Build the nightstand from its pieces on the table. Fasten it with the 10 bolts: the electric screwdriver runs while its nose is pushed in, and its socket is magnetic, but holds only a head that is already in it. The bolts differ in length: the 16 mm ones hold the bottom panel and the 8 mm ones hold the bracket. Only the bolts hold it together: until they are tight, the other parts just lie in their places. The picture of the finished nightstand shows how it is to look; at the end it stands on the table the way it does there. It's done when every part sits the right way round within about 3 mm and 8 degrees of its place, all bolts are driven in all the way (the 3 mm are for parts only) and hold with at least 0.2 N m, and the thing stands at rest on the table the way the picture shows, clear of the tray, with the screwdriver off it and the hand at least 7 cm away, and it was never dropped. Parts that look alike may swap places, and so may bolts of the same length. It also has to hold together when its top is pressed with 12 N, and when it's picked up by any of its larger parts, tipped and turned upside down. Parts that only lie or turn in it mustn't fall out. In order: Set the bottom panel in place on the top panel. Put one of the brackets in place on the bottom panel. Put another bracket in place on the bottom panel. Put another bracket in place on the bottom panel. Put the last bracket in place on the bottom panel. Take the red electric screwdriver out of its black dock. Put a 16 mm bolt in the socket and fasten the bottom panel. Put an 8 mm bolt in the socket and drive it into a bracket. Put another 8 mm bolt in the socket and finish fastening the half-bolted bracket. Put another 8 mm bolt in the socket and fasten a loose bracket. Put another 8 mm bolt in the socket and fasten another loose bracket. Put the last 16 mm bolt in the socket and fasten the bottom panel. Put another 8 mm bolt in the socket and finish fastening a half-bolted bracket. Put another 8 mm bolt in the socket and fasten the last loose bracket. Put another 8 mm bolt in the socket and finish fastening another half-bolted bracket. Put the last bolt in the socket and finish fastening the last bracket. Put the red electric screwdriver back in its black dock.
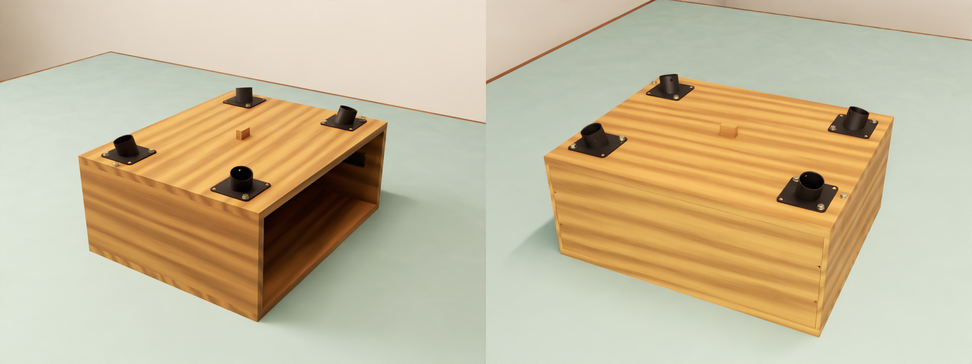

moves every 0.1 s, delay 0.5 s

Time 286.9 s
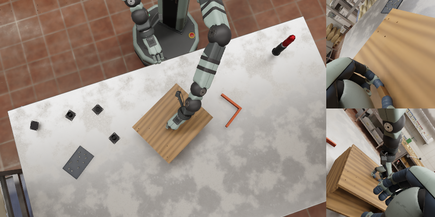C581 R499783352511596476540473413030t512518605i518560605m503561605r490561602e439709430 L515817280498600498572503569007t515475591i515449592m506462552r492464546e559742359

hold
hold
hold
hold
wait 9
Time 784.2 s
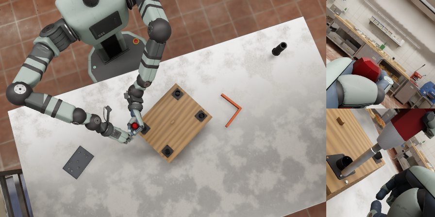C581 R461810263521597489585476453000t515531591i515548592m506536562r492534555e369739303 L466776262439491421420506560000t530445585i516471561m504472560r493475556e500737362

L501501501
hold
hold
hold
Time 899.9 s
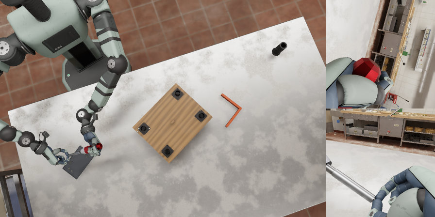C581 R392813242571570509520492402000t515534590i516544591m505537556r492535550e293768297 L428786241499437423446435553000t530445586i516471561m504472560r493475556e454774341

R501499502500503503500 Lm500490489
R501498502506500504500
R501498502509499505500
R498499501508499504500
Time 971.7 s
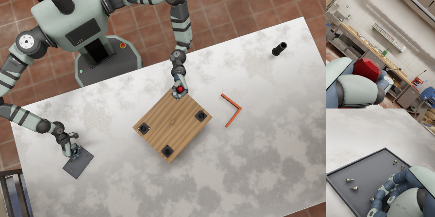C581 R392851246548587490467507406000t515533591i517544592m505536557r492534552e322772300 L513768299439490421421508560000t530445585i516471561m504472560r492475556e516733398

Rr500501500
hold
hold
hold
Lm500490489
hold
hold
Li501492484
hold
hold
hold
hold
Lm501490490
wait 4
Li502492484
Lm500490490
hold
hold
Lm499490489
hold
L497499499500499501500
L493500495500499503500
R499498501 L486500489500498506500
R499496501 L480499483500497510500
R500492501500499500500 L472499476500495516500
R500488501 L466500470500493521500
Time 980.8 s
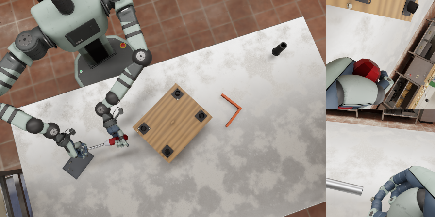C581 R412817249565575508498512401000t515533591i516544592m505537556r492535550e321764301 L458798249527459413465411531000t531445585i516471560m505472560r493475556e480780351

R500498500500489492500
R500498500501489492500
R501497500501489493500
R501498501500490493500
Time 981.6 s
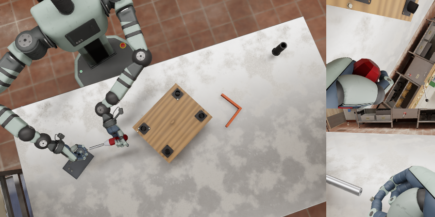C581 R412816248574561530530511405000t515533591i516544592m505537556r492535550e317767303 L458798250527459413465412531000t531445585i516471560m505472560r493475556e480780351

R500498501500494496500
R501498501500496497500
R501498501500498498500
hold
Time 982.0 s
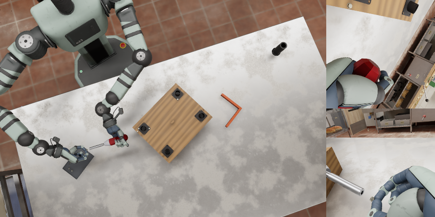C581 R412815248574552542545508411000t515533591i516544592m505537556r492535550e319769302 L458798250527459413465411531000t531445585i516471560m505472560r493475556e480780351

R500499502 Lm500490489
hold
Lm501490489
hold
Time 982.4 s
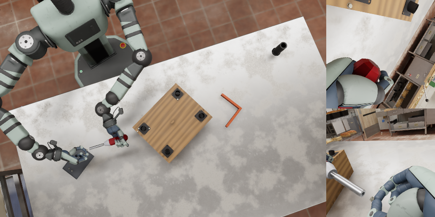C581 R413814248573547550554505416000t515533591i516544592m505537556r492535550e322770300 L458798249527459413465411531000t531445585i516471560m504472560r493475556e480780351

hold
hold
Li501491485
hold
hold
hold
hold
hold
hold
hold
hold
hold
hold
hold
hold
hold
hold
hold
Li502491485m500490490
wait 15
Lm499490489
hold
hold
hold
Lm500490489
hold
R501498502497500499500
R502497503494501498500
R503496504491503497500 Lm501490489
R504496505489503496500
R504496504491502497500
R503497503495501498500 Lr499490487
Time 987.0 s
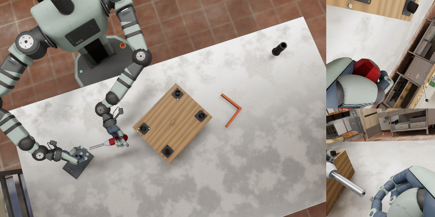C581 R413814248573546550554504416000t515533591i516544592m505537556r492535550e322770300 L458798249527459413465412531000t531445585i516471561m504472560r492475556e480780351

R503499502498501499500
R503500502
R503500501
hold
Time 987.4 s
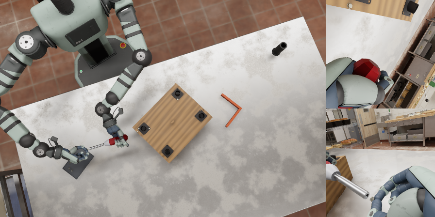C581 R414814248576549542552492415000t515533591i516544592m505537556r492535550e319771302 L458798250527459413465412531000t531445585i516471560m505472560r493475556e480780351

R502500501499500501500
R502500501499502502500
R501499502499504505500
R500498503499506508500
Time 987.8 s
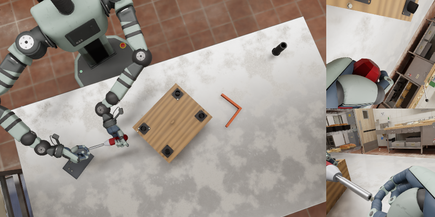C581 R415813249578550539550487415000t515533591i516544592m505537556r492535550e319771302 L458798249527459413465412531000t531445585i516471560m505472560r492475556e480780351

R500497503498507510500
R500497502498507511500
R500497502498508512500
R501497503498508512500 Lm500490490
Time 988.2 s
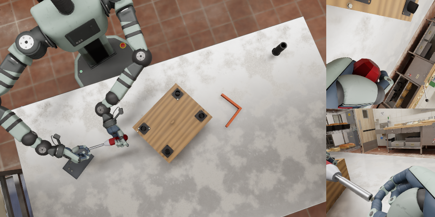C581 R416814248578551538550487414000t515533591i516544592m505537556r492535550e320771301 L458798249527459413465412531000t531445585i516471560m505472560r492475556e480780351

R501497503498508512500
R501497503499508512500
R501497502500507512500
R501497502503505512500
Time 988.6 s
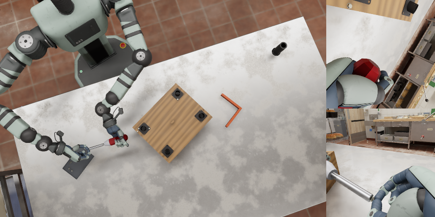C581 R416814248573562529543492410000t515533591i516544592m505537556r492535550e318768303 L458798250527459413465412531000t531445585i516471560m505472560r492475556e480780351

R501497502507503511500 Lr500490488
R501498501510501510500
R501498502508501508500
R501498502503502506500
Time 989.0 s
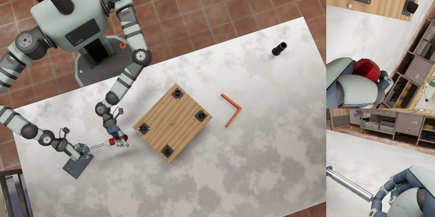C581 R416814249564574519532497405000t515533591i516544592m505537556r492535550e319766302 L458798250527459413465412531000t531445585i516471560m505472560r492475556e480780351

R500498503494503502500
R500499504486504499500 L500498502500500501500
R499500504483505497500
R500499503483505497500 Lm499490489
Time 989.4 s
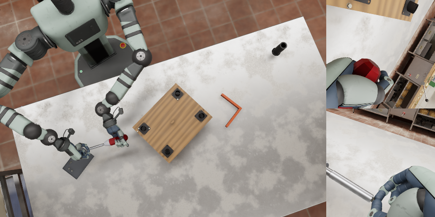C581 R415813249552582524527510404000t515533591i516544592m505537556r492535550e325761298 L458798249527459413465412531000t531445585i516471560m505472560r493475556e480780351

R500499503484505498500 Lr499490487
R501500503488505499500
R501499503497503502500e504503497
R501499502505502505500 Lm500490489e498499499
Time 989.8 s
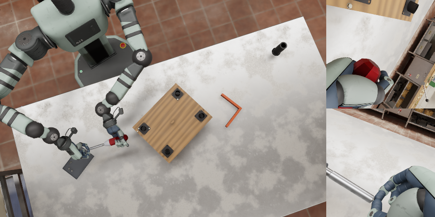C581 R415813249550585516523505403000t515533591i516544592m505537556r492535550e325761298 L458798249527459413465412531000t531445585i516471561m505472560r493475556e480780351

R501498501508501506500
R500497501508501505500
R496499501 Lm501490489
R494500500
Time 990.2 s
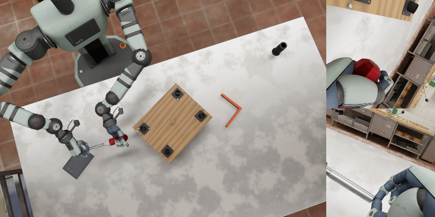C581 R415813249553585493515482403000t515534591i516544592m505537556r492535550e321763300 L458798250527459413465412531000t531445585i516471561m504472560r493475556e480780351

R493501499500500501500
R495500500
hold
hold
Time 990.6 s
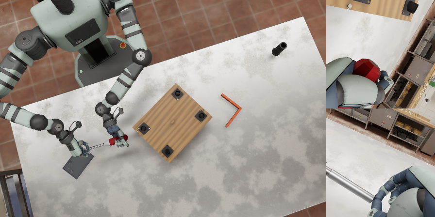C581 R415813249546589500514493401000t515534591i516544592m505537556r492535550e326761297 L458798249527459413465412531000t531445585i516471561m504472560r493475556e480779351

hold
R500499501
hold
hold
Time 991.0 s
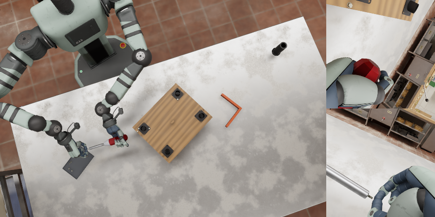C581 R413813248545589501514494401000t515534590i516543592m505537556r492535550e324761298 L458798249527459413465411531000t531445585i516471561m505472560r493475556e480779351

hold
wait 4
Lm500490490
hold
hold
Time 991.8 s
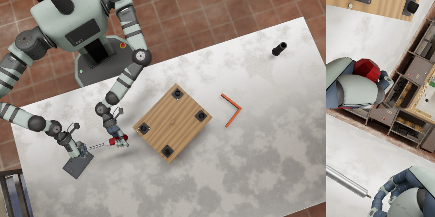C581 R413813248545589501514494401000t515534590i516543592m505537556r492535550e324761298 L458798249527459413466411531000t531445585i516471561m505472560r493475556e480779351

hold
hold
Lr499490487
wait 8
Lm499490489
hold
hold
hold
Li501491485
Lm500490489
hold
hold
Lm501490490
hold
hold
hold
hold
hold
hold
R499498502
R498496501t500500499i500500499m500499502r500499502 L501498502m500490489
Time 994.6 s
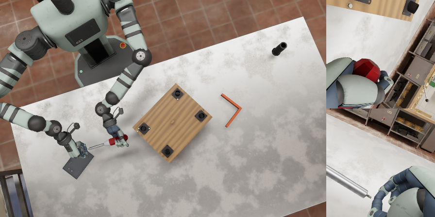C581 R413813248545589501514494401000t515534590i516543592m505537556r492535550e324761298 L458798249527459413466411531000t530445585i516471561m505472560r492475556e480779351

R496495501t499498500i499504500m500500505r500499504 L503494502501501499500
R494494501t500496500i499505500m500499506r500499506 L505486502501501497500
R494494501m500500502r500499504 L507476502500502493500i502492485
R496495501t500498500m500500502 L508465502500504489500
L509457501500505486500
Rm500500502 L510452501501505484500
R506499501499499500500 L513455500501506482500
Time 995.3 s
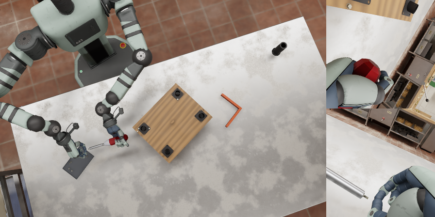C581 R412813248545589501514494401000t515534590i516544591m505537558r492535551e324761299 L458798250527459413465412531000t530445585i516471561m505472560r492475556e481779351

R514499501498497501500e512502492 L518464499501507479500
R525499502497496503500 L525475497501508476500
R537498502496494505500 L532485495501509472500e508462511
R547497501495493506500 L538492495501509470500
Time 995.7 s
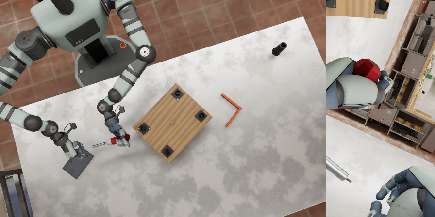C581 R410811248545589501514494401000t515531590i515548592m505536561r492534555e322761300 L461784250515456412453418533000t531445585i516471560m505472560r492475556e486771352

R551498501494492506500 L541495495501510469500
R552498501493491506500 L541496495501510468500
R551498501493491506500 L540496495501510468500
R552498502493491506500e552498493 L537496495501510471500
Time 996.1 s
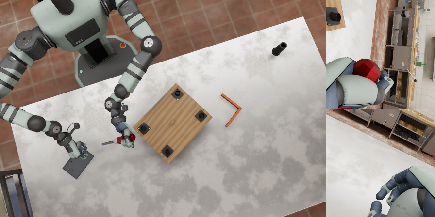C581 R415811248543590500518492402000t515531590i515548592m505536562r492534555e327761297 L467769248492456411433436538000t531445585i516471560m505472560r492475556e492758356

R553498503493491506500 L533498495501509475500
R553498503493491506500 L527503497501506481500r499490488
R553497502493491506500 L518506499500503488500t498494496
R553497502493491506500 L510509501500502494500
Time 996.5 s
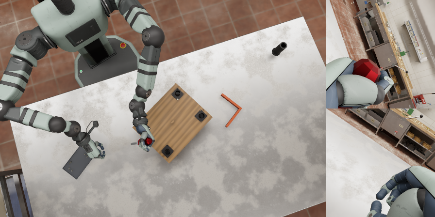C581 R436811247535594498530486406000t515531590i515548592m505536562r492534555e346757289 L483768245461467414417471548000t531445585i516471560m505472560r492475556e494746360

R552498502493491506500 L503510502
R549498503494492506500 L500509502500500499500
R544499503494493505500 L499506502
R537498502495494504500 L499503502
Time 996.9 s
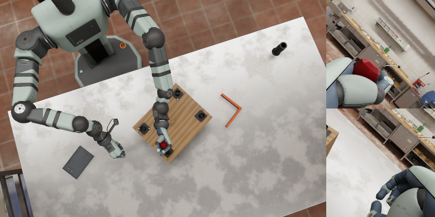C581 R456811247528596493542482411000t515531590i515548592m505536562r492534555e369755288 L496768242443485419419499558000t531445585i516471560m505472560r492475556e494751359

R524499502496495503500
R513498502
hold
L498498501501500499500
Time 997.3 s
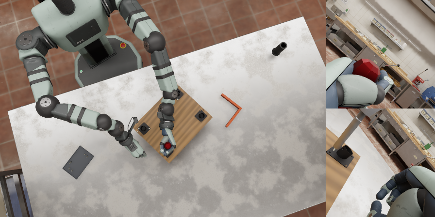C581 R481810247519597487557478421000t515531590i515548592m505536562r492534555e392754294 L500773242440489421420506560000t530445585i516471560m505472560r492475556e494756358

R498499501500500500500
Lr500490488
hold
hold
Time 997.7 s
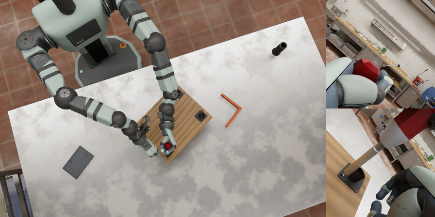C581 R493810247515597483564477427000t515531590i515548592m505536562r492534555e406756301 L500775242440489421420506560000t530445585i516471560m505472560r492475556e494757358

hold
hold
hold
hold
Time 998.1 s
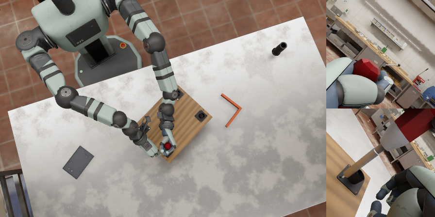C581 R494810247515597483564477426000t515531590i515548592m505536562r492534555e407756302 L500775242440490421420506560000t530445585i516471560m505472560r492475556e494757358

Lm500489490r499490488
hold
hold
hold
hold
hold
hold
hold
hold
Lm500490489
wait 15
Lr499490488
hold
hold
hold
hold
hold
hold
hold
hold
hold
hold
hold
L500499503
hold
L500500503
L499500502
L499501502
L499502502
L499502502
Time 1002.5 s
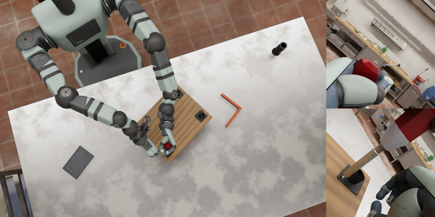C581 R494810247515597483564477426000t515531590i515548592m505536562r492534555e407756302 L500775242440490421420506560000t530445585i516471560m505472560r492475556e494757358

hold
hold
hold
L499499502i501491485
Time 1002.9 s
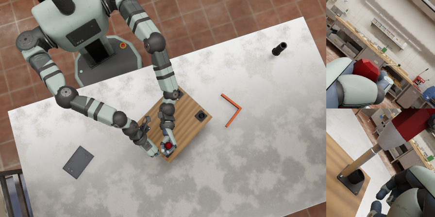C581 R494810247515597483564477426000t515531590i515548592m505536562r492534555e407756302 L501776242440490421420506560000t530445585i516471560m505472560r492475556e495758358

hold
Lm499490490
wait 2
L498498502
L498499502
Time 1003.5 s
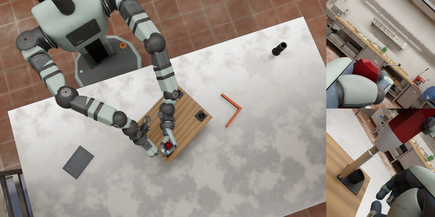C581 R494810247515597483564477426000t515531590i515548592m505536562r492534555e407756302 L501777242440490421420506560000t530445585i516471560m505472560r492475556e495759358

L499501502m500490489
L499504502
L499506502t498494497
L499507501
L499506501m501490489
hold
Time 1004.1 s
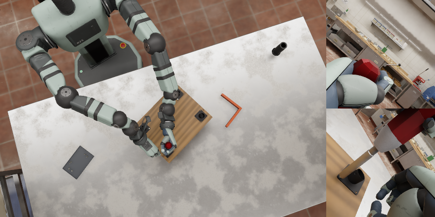C581 R494810247515597483564477426000t515531590i515548592m505536562r492534555e407756302 L501777242440490421420506560000t530445585i516471561m504472560r492475556e495759358

hold
hold
Li502492485
hold
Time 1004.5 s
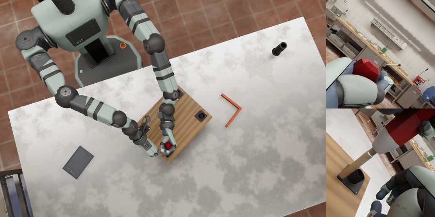C581 R493810247515597483564477426000t515531590i515548592m505536562r492534555e407756302 L500778242440490421420507560000t530445586i516471561m504472560r492475556e494760357

L500505502
hold
L499506502
Lm499490490
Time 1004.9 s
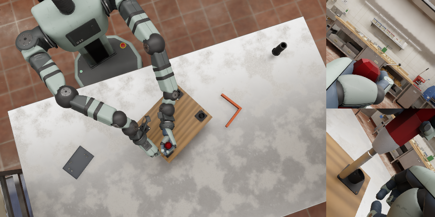C581 R493810247515597483564477426000t515531590i515548592m505536562r492534555e407756302 L500778242440490421420507560000t530445586i516471560m505472560r492475556e494760357

hold
Lt498494496
L500506502
hold
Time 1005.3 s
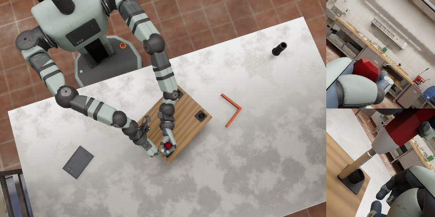C581 R493810247515597483564477426000t515531590i515548592m505536562r492534555e407756302 L501778242440490421420507560000t531445586i516471560m505472560r493475556e494760357

hold
hold
L500506501m500490489
R498500501
